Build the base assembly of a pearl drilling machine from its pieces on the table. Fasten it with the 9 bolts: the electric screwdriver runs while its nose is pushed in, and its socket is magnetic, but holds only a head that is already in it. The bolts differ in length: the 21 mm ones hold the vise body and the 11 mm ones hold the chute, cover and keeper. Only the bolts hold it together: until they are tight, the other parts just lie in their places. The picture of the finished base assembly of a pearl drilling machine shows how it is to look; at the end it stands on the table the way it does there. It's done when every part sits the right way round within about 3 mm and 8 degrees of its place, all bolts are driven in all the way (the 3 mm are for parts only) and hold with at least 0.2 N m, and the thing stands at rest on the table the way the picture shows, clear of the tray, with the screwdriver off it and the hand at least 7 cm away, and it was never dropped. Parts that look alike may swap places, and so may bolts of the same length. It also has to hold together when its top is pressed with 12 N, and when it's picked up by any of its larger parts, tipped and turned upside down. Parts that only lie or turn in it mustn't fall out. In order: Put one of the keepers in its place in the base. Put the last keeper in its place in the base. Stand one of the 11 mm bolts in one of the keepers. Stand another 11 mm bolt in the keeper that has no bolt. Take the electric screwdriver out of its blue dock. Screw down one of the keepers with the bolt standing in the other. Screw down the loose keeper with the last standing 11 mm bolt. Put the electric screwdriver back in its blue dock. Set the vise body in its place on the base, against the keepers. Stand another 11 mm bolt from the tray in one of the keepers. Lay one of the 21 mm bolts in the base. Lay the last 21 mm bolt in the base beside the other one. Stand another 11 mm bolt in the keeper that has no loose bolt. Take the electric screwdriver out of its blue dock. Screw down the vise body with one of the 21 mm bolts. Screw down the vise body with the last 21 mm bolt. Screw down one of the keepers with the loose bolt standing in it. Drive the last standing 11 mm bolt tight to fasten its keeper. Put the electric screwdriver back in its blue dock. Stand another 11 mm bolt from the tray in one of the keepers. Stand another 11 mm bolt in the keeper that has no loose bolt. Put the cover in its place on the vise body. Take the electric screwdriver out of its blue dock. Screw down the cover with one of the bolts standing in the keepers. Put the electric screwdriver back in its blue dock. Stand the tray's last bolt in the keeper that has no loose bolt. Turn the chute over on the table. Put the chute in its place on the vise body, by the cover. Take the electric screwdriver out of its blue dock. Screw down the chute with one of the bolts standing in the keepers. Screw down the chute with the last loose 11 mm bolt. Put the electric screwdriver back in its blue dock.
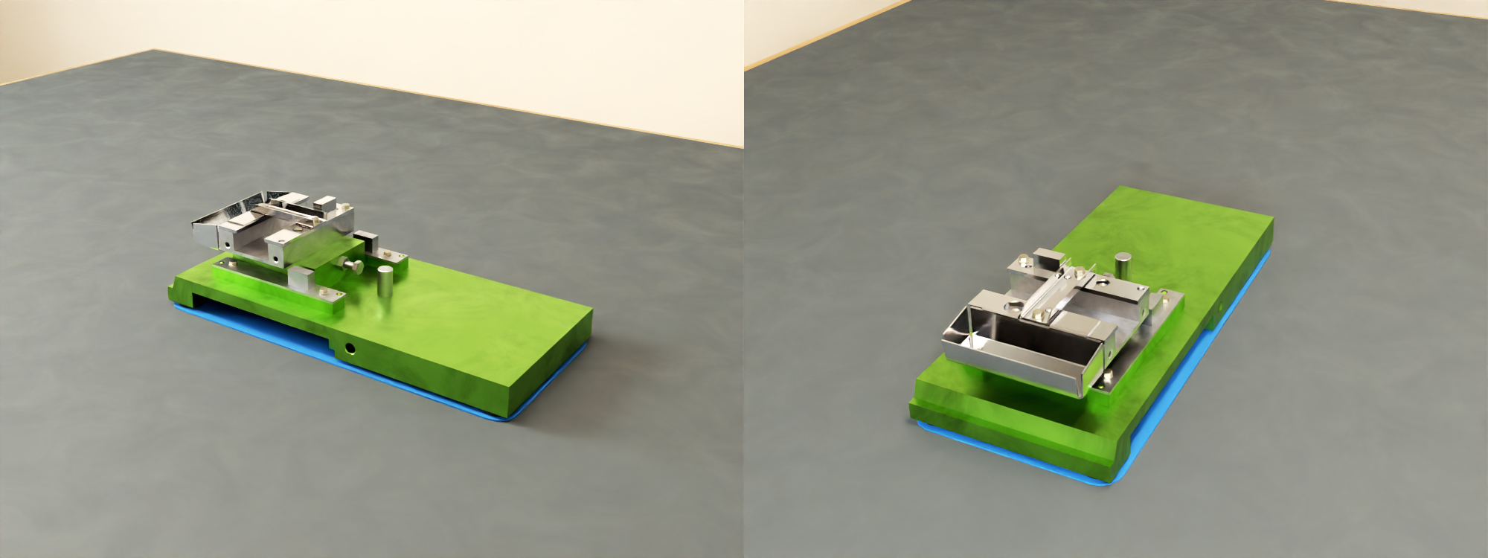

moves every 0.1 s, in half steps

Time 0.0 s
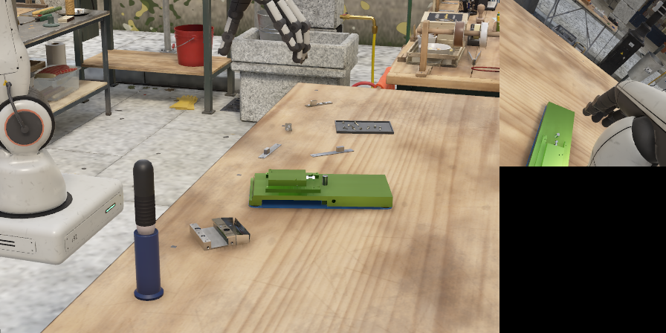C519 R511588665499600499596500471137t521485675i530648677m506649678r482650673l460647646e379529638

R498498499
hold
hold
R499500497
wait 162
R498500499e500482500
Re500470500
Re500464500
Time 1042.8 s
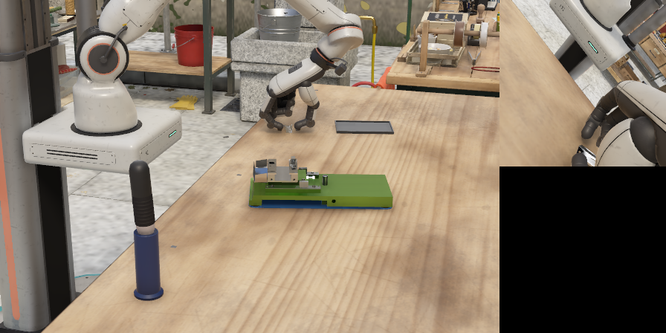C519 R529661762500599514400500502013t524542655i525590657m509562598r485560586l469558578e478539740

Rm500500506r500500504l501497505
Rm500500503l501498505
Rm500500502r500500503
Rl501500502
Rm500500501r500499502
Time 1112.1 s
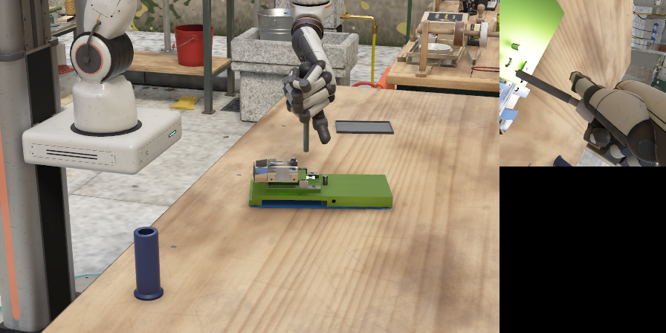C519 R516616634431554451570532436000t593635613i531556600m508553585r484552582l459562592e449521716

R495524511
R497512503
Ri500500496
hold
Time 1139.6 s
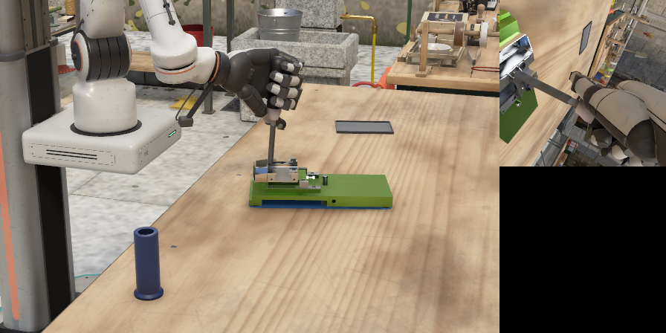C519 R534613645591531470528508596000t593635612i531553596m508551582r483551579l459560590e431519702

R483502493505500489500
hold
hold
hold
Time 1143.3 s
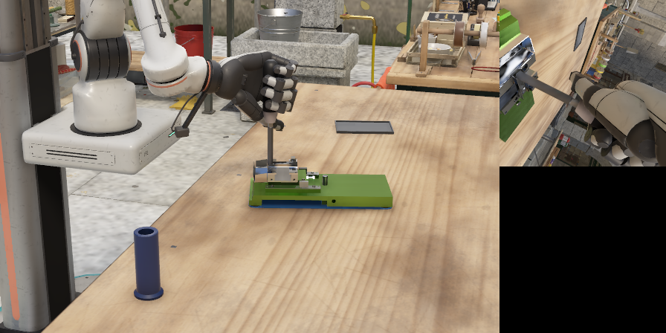C519 R533614644592527471529504595000t593635612i531553596m508551582r484550579l460559589e432520699

R497506501
hold
R497508501
hold
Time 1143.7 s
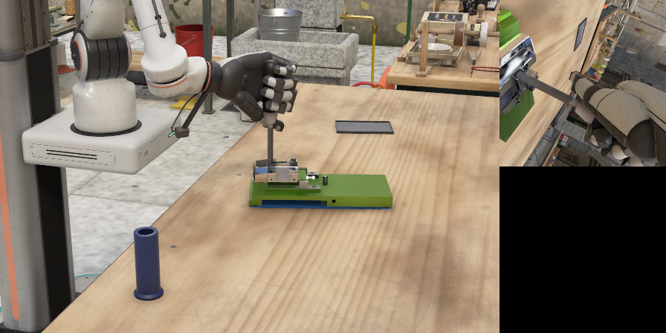C519 R533614644592527471530504595000t593635612i531553596m508551582r484550579l460559589e432520699

hold
hold
hold
hold
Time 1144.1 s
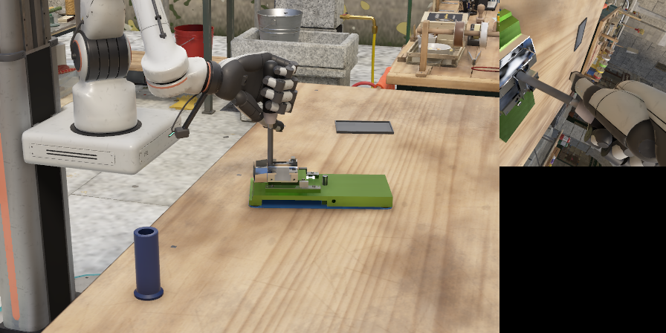C519 R533615644592527471530504595000t593635612i531553596m508551582r484550579l460559589e432520699

hold
R497506501
hold
R497508501
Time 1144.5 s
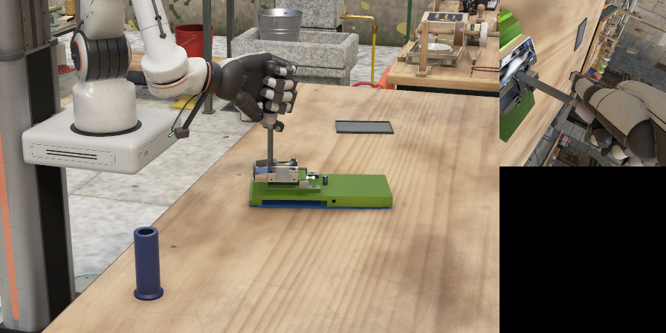C519 R533615644592527471529504596000t594635612i531553596m508551582r484550579l460559589e432520698

R497506501
Rm499501497
R497506501
hold
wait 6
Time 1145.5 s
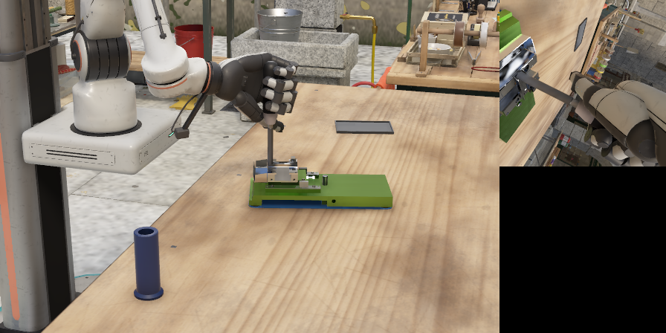C519 R533615644592527471530504595000t593635612i531553596m507551582r484550579l460559589e432520698

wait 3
R497502501
R497494503
R497484503
R497478501
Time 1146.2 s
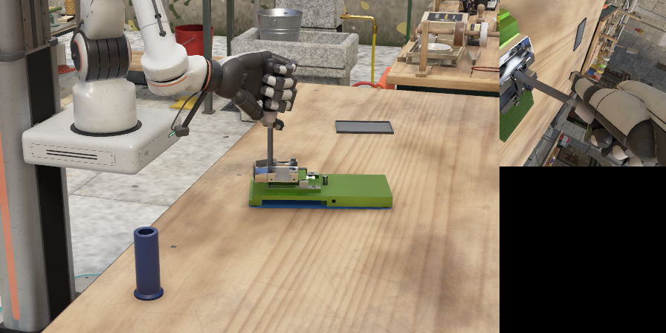C519 R532614644592527471529504595000t593635612i531553596m507551582r484550579l460559589e431520699

R496476498
R497484501i500500496m500501497
hold
hold
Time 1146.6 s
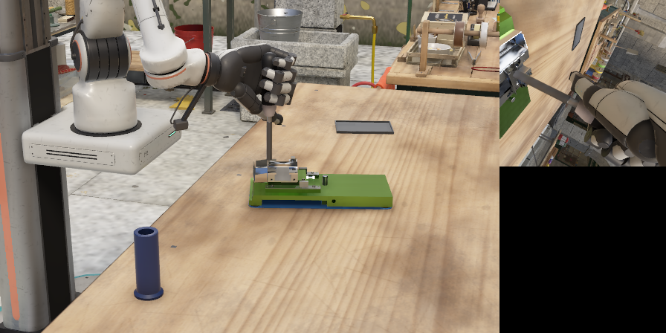C519 R532610644592526471529505596000t594635612i531553596m508551581r484550579l460559589e431519701

hold
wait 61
R500490500499502502500
R503466499497508503500
R508452497496516505500
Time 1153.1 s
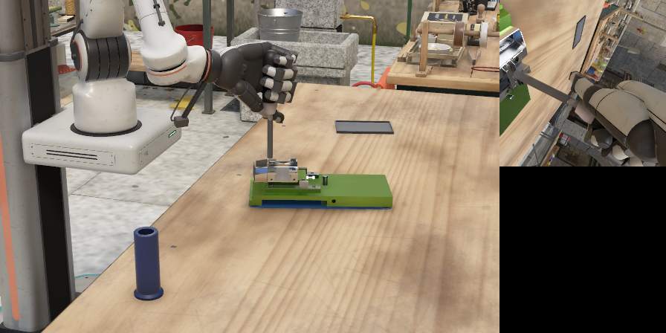C519 R533608643591526468531506595000t594635612i531553596m508551581r484550579l460559589e429518704

R513464490498524510500
R517480481501532513500
R516488477505536515500
R513492475506536516500
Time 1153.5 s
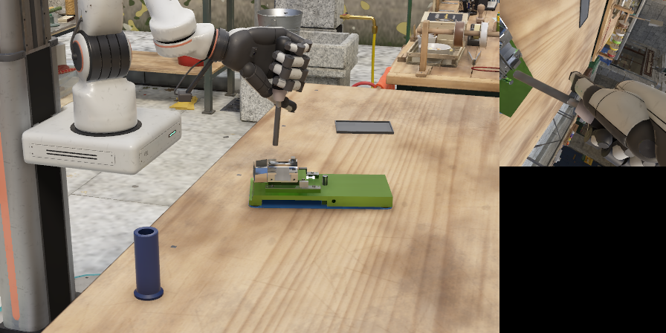C519 R536603638580533450550509586000t594635612i531553595m508551581r484550579l460559589e425515715

R507496473505536513500
R503498473505536513500
R500498474505536513500
R500500474506538511500
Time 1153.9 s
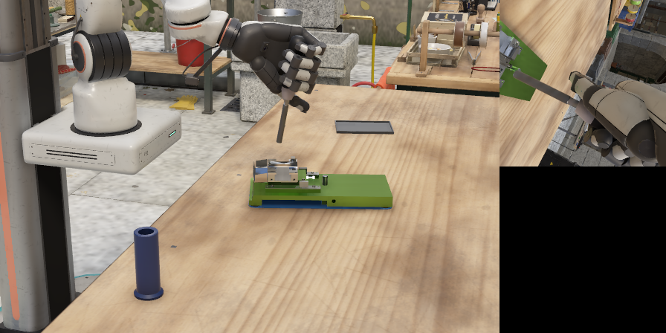C519 R536603631560542432570512570000t594635612i531553595m508551581r484550578l460559589e423515721

R500502474507538509500
R499502476507538509500
R497500477505536509500
R495500476505538509500
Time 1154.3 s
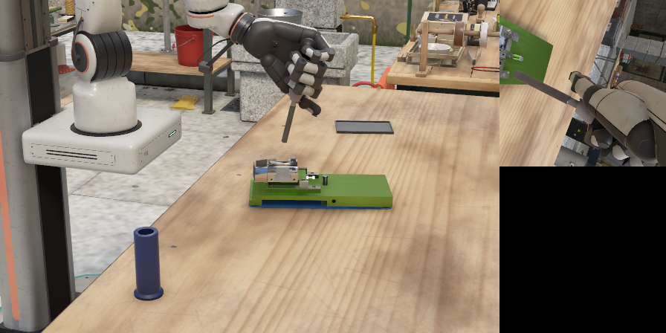C519 R535605624536548421586515549000t594635612i531553595m508551581r484550578l460559589e422514723

R490502476505538509500
R490502478503538508500
R487502484504538506500
R486502487504538506500
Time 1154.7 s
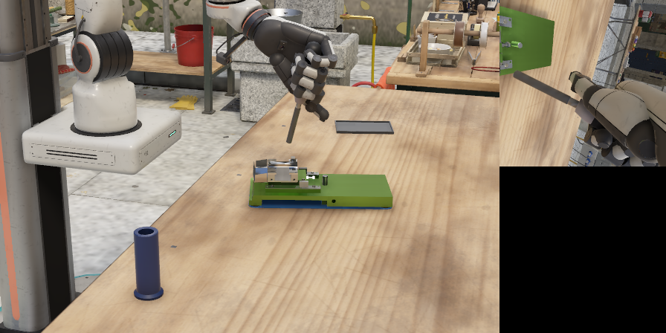C519 R531606619510552415596519523000t594635612i531553595m508551581r484550578l460559589e424514723

R482504490504536506500
R482508492504536506500
R482506492500538504500
R483506495500538504500
